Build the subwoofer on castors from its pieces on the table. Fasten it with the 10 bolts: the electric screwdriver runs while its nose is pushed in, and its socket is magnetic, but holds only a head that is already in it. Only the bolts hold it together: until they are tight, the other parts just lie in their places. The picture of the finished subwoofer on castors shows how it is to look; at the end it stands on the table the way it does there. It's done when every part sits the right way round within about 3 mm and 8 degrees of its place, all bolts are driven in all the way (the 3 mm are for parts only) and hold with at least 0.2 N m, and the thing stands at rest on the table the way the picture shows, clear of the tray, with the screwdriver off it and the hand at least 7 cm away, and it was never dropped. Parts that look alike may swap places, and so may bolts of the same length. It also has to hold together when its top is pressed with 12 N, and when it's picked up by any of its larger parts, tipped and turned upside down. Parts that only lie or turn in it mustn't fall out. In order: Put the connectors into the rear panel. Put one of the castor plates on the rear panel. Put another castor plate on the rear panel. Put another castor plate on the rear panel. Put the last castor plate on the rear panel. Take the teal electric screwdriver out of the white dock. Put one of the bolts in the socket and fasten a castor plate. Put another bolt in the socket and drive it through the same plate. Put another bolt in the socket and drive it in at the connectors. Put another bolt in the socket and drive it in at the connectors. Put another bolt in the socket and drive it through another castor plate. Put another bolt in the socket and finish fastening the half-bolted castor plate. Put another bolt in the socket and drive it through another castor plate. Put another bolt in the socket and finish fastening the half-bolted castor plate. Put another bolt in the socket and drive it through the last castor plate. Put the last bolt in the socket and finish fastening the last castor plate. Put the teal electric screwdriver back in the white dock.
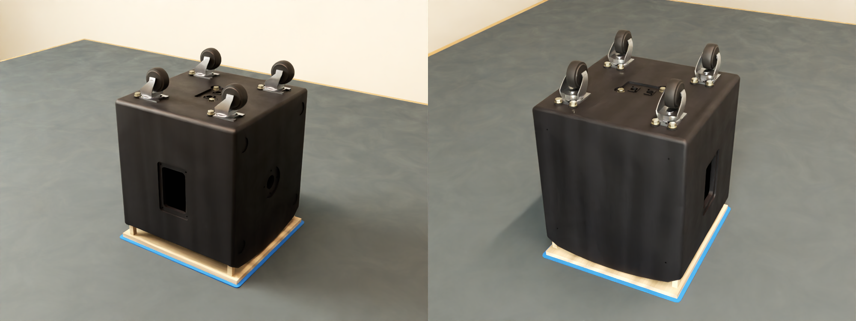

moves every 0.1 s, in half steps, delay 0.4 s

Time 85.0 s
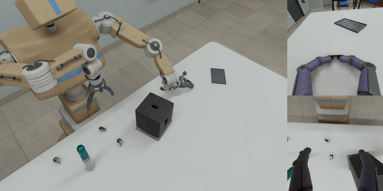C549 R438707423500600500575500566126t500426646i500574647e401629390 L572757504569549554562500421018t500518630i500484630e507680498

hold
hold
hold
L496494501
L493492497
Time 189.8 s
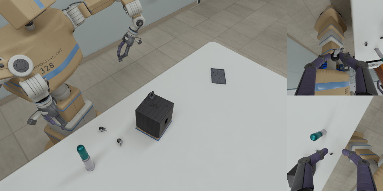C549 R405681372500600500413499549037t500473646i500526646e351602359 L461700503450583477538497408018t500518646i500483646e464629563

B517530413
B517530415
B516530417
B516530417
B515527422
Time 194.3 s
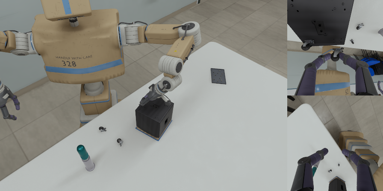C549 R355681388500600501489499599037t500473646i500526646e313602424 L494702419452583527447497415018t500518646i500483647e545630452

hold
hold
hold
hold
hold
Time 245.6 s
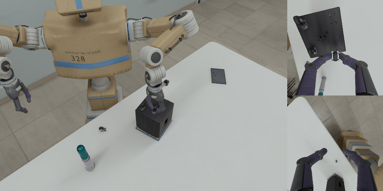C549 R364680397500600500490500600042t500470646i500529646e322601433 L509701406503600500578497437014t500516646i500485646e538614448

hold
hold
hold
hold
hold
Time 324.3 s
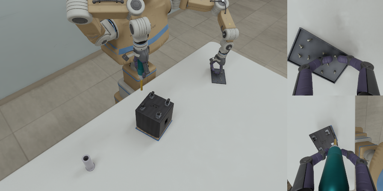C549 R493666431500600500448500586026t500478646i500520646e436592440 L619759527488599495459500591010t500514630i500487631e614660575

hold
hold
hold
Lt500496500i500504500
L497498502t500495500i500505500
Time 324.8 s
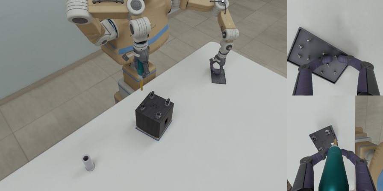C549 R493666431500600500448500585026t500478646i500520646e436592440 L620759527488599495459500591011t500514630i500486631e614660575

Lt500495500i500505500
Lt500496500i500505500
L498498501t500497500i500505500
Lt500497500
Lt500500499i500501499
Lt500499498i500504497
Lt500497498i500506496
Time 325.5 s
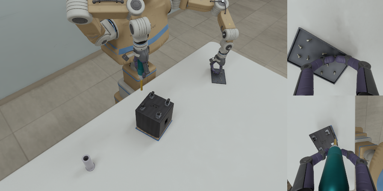C549 R493666431500600500448500586026t500478646i500520646e436592440 L619759527488599495459500591000t500509630i500492631e614660575

Li500505497
L498496501t500495498i500508496
L498492501t500495497i500509495
L498486501t500494496i500510494
L498480501
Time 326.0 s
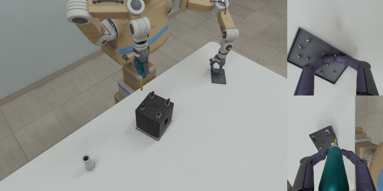C549 R493666431500600500448500586026t500478646i500520646e436592440 L619759527488599495459500591000t500508629i500494630e614660575

L496476501
L497478500
L497484500
hold
hold
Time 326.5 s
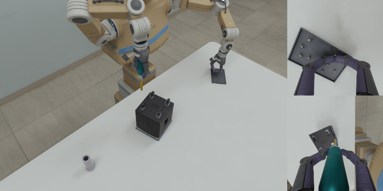C549 R493666431500600500448500586026t500478646i500520646e436592440 L620757528488599495459500591000t500507630i500494630e614659576

L498496501
hold
hold
hold
hold
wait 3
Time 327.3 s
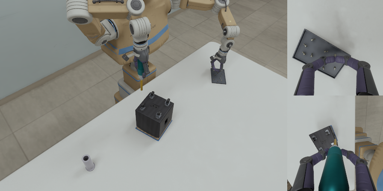C549 R493666431500600500448500586026t500478646i500520646e436592440 L619754527488599495459500591000t500507630i500494630e614657576

hold
hold
hold
hold
hold
hold
hold
hold
hold
hold
hold
hold
hold
hold
hold
hold
hold
Rt500527489
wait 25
Lt500495497
hold
hold
hold
hold
hold
hold
hold
hold
hold
hold
hold
hold
hold
hold
hold
hold
hold
hold
hold
hold
R502496503502502499500
R516496513505510494500 L498492501
R536496526509520489500 L496488501
R559496542516532484500 L493482497
R578496553523540481500 L488476494
R585502553530542479500 L474474484
R582510548533542482500 L459474473
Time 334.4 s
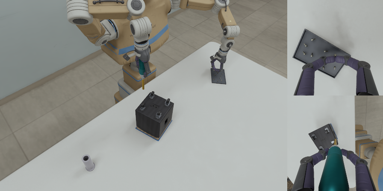C549 R495666433502600502452499588026t500478646i500520646e436592439 L619754527488599495459500591000t500507630i500494630e614657576

R574520543535542483500 L447474459
R571530543535544483500e519556457 L438474450500498503500
R565544540536542485500 L436478450499494508500
R560558541539542485500 L435482448493488515500
R555572537540540487500 L433490449487478526500e496512488
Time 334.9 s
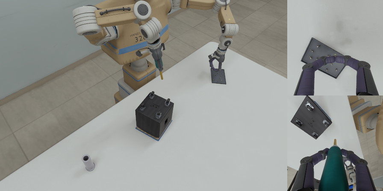C549 R516668446521595521485482597026t500478646i500520646e443600432 L613748523488599495459500591000t500507630i500494630e614655575

R551580535541538489500t500527488 L435494453481472533500
R551584535542536490500 L445498460478470535500
R553588534545536491500 L455500470477472530500
R552584532546534492500 L470498482483480521500
R548580530545530495500e520604493 L485496489489488512500
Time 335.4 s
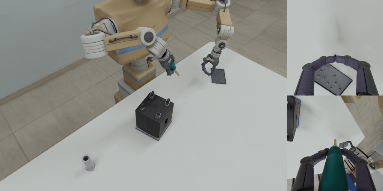C549 R533684457542582539516451585026t500478646i500520646e448618420 L597744508476596486448499585000t500507630i500494630e613656568

R542576529542526497500 L492496496493494507500
R533566526537520496500 L497498500
R524546520528514498500
R514526512518510497500
R505512507
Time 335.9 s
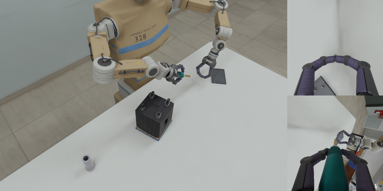C549 R548706466559561554535421551026t500478646i500520646e453645415 L588744501463587467433499575000t500507630i500494630e613662575

R500502503502502499500
R498496501500500500500
R497496502
hold
hold
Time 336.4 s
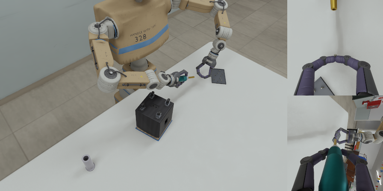C549 R553716470565550558538413533025t500478646i500520646e455660416 L588744501462586467433499574000t500507630i500494630e613663576

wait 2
R497496500
hold
R502500503497498500500
R513510515491494494500
R527520528486492488500
R536530538481488484500
R539532539479488483500
R532526531484490487500
R520514518489494491500
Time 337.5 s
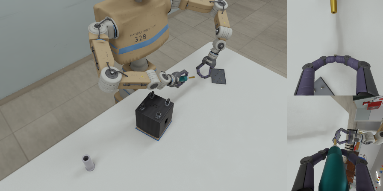C549 R554717471564550558536414535025t500478646i500520646e457661417 L588744501462586467433499574000t500507630i500494630e613663576

R507504507
R500498503
Re507494500
hold
hold
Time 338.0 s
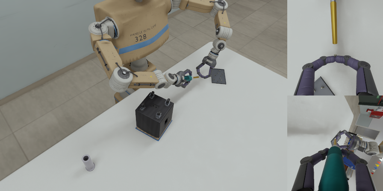C549 R563725479565550557521416550025t500478646i500520646e468667422 L588744501462586466433499574000t500507630i500494630e613663576

hold
hold
hold
hold
hold
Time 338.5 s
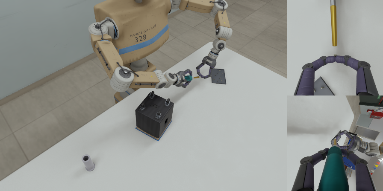C549 R564725479565550556521416551025t500478646i500520646e469666422 L588744501462586466433499574000t500507630i500494630e613663576

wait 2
R502500506
R510504510
R515506514
R515506514499498498500
R510504510493494493500
R504500502485490489500 L497494502
R498496501494496495500
R493494505510508508500
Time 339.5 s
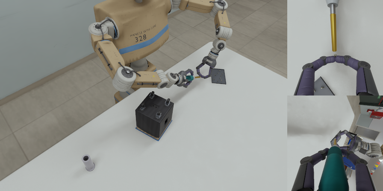C549 R567726481565550557520416551025t500478646i500520646e471667424 L588744501462586466433499574000t500507630i500494630e613663576

R494498502519514516500i500463480 L497498500
R498500497520514518500
R500498497507506507500 L497500500
R500492503490494492500
R496494505480486482500
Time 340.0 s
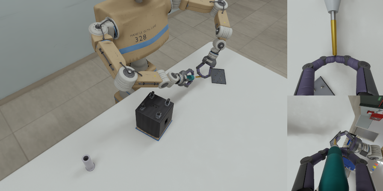C549 R567727483565550557520416551025t500478646i500520646e473668425 L588744501462586466433499574000t500507630i500494630e613663577

R492500503479484480500
R494502499493494493500 L496494501
R500496497509506509500e507496503
R500494500520514518500
R495494503520516518500
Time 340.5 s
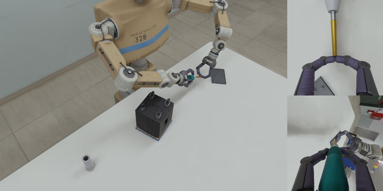C549 R568727483566550556517418554025t500478646i500520646e473669426 L588744501462586467433499574000t500507630i500494630e613663576

R493496500506508505500 L498498501
R495500496490494492500
R497498495481484484500
R499490498477484482500
R497490500491494494500
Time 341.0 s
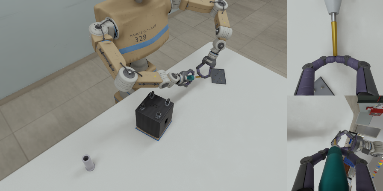C549 R568728483565550557527415545025t500478646i500520646e473669426 L588744501462586466433499574000t500507630i500494630e613663576

R496496501509508509500
R496498501518514515500
R496498501519514516500
R497496500512510511500e504500502
hold
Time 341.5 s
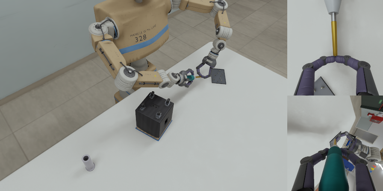C549 R568727483565551557516418555026t500478646i500520646e473668426 L588744501462586466433499574000t500507630i500494631e613663576

hold
hold
hold
hold
hold
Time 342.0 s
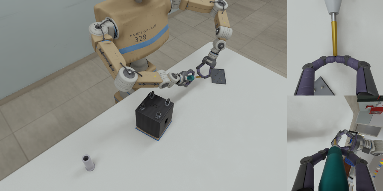C549 R568728483565550557528415544025t500478646i500520646e473669426 L588744501462586467433499574000t500507630i500494631e613663576

hold
hold
hold
hold
hold
hold
hold
hold
Li500510493
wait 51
Lt500496498i500508495
Lt500498499i500503498
Lt500501500i500499500
Lt500503500i500497500
Lt500506500i500495500
Lt500507500i500491500
Li500493500
hold
hold
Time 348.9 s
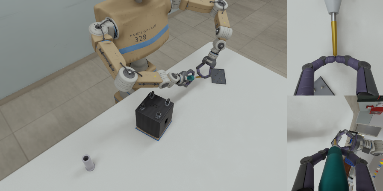C549 R568728483565551557528415544025t500478646i500520646e473669426 L588744501462586467433499574000t500509630i500493631e613663576

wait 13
R493494497
R483488490
R475478481
R471468476496498501500
R472456473488494501500 L498496501502502499500
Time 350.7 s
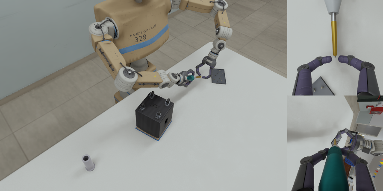C549 R568728483565551557528415544025t500478646i500520646e473669426 L588744501462586466433499574014t500515630i500485631e613663576

R469436466475488503500 L506496505504512495500
R467420457465482502500e493394483 L516496509508526487500
R467406450459476504500 L532496514513548476500
R468404447456474507500 L547496518516566467500t500499500i500501499
R467404450457472508500 L560496526514576461500t500497499i500504498
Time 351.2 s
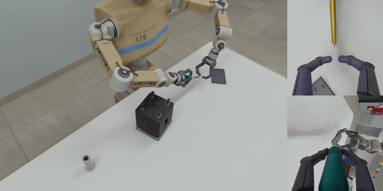C549 R562722478564553555527417548025t500478646i500520646e468664421 L588744501462586467433499575014t500515630i500485631e613663576

R468402454460472509500 L571494531511572460500t500495498i500507497e491456445
R467404457461470510500e501392536 L574498536507556468500i500507497
R467410457461468510500t500527487 L575502538503534481500t500501501i500498502
R468412451464466511500 L577508537500516490500t500503502
R465424444466466514500 L576518539
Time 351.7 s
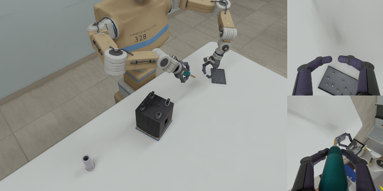C549 R555700464552573545516440578025t500478646i500520646e465635420 L598744506472596492474501596012t500514630i500486630e612655562

R461434437467466516500 L575520538i500498501
R455448432467464516500 L571520536
R450464428467464516500 L556518527
R445474421468464517500 L541518520
R440484415469462519500 L525518514
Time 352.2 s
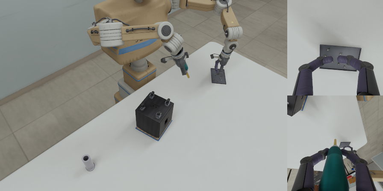C549 R546678451534589530495470595025t500478646i500520646e464610430 L619747516486599500502500600010t500514630i500487631e613651562

R442492416472464519500e530488535 L512514506
R449500431478468518500 L501510502
R460508450484476516500e529512507 L498506501
R474522470490486510500
R485534486493494505500
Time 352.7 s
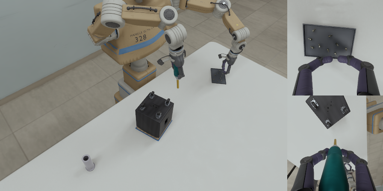C549 R535670433515598513469492595025t500478646i500520646e466597443 L633752523486599501502500600011t500514630i500487631e612655560

R490536497497498502500 L496496501
R496528501e507524483
R497514502
hold
hold
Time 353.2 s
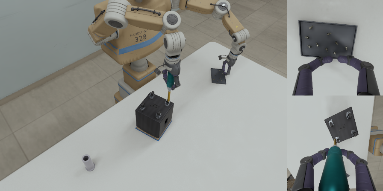C549 R526675419501600501449500586025t500478646i500520646e470599443 L634755523487599501502500600011t500514630i500487631e611657559

hold
R496498501
hold
hold
hold
hold
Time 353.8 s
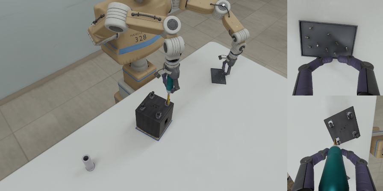C549 R526679419501600500449501586025t500478646i500520646e470602441 L634755523487599500502500600011t500514630i500487631e611657559

hold
hold
hold
hold
hold
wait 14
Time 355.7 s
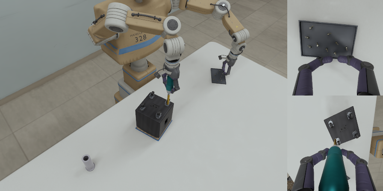C549 R526680419501600500449501586025t500478646i500520646e470602441 L634755523487599501502500600011t500514630i500487631e611657559

hold
hold
hold
hold
hold
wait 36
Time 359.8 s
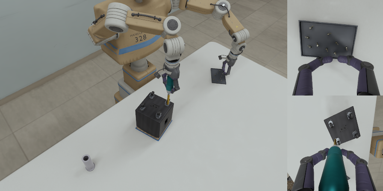C549 R526680419501600500449501586025t500478646i500520646e470602441 L634755523487599501502500600011t500514630i500487631e611657559

hold
hold
hold
hold
hold
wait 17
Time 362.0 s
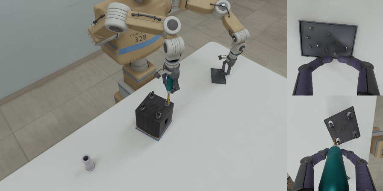C549 R526680419501600500449501586025t500478646i500520646e470602441 L634755523487599500502500600011t500514630i500487631e611657559

hold
hold
hold
hold
hold
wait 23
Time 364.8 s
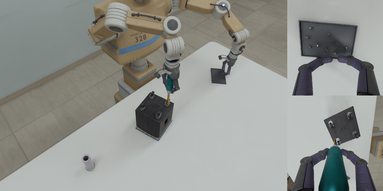C549 R526680419501600500449501586025t500478646i500520646e470602441 L634755523487599501502500600011t500514630i500487631e611657559

hold
hold
hold
hold
hold
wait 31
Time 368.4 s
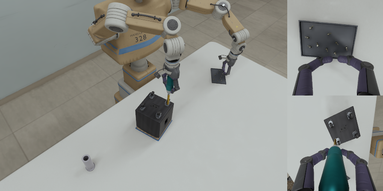C549 R526680419501600500449501586025t500478646i500520646e470602441 L634755523487599501502500600011t500514630i500487631e611657559

hold
hold
hold
hold
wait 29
R497502502
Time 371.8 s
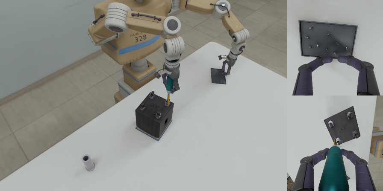C549 R526680419501600500449501586025t500478646i500520646e470602441 L634755523487599501502500600011t500514630i500487631e611657559

R495508503
R495512503
R497514502
R497510502
R497504502
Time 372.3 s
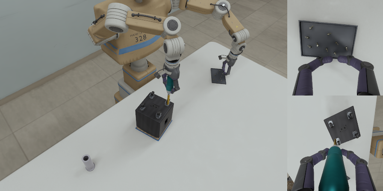C549 R526680419501600500449501586025t500478646i500520646e470602440 L634755523487599500502500600011t500514630i500487631e611657559

hold
R493498500
R494498499
R498498501
hold
R493496505
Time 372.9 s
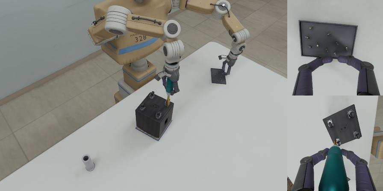C549 R526683419501600500449501586025t500478646i500520646e470604439 L634755523487599501502500600011t500514630i500487631e611657559

R493494500
R495494496
R499496498
R499496506
Rt500527488
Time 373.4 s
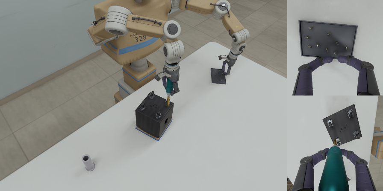C549 R526684419501600500449500586025t500478646i500520646e470604439 L634755523487599501502500600011t500514630i500487631e611657559

R496498501
hold
hold
hold
hold
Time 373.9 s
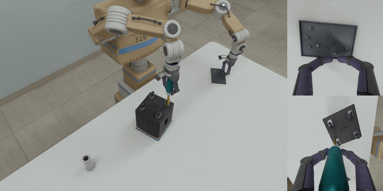C549 R526684420501600500449501586025t500478646i500520646e470604439 L634755523487599501502500600011t500514630i500487631e611657559

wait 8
R496500501
R496504501
R496506501
R496506501
R496506501
hold
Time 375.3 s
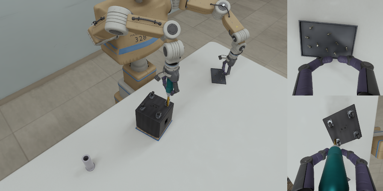C549 R526684419501600500449501586025t500478646i500520646e470604438 L634755523487599500502500600011t500514630i500487631e611657559

R496504501
hold
hold
hold
hold
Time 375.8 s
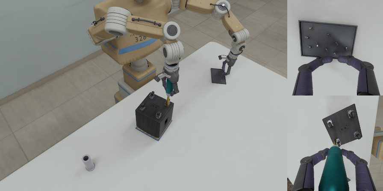C549 R526685419501600500449501586025t500479646i500520646e470604438 L634755523487599500502500600011t500514630i500487631e611657559

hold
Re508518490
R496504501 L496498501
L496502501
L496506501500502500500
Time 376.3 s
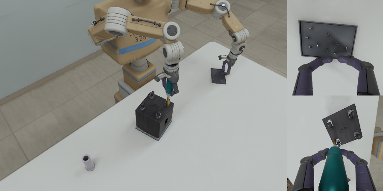C549 R525685419501600500449501586025t500479646i500520646e470604438 L634755523487599501502500600011t500514630i500487631e611657559

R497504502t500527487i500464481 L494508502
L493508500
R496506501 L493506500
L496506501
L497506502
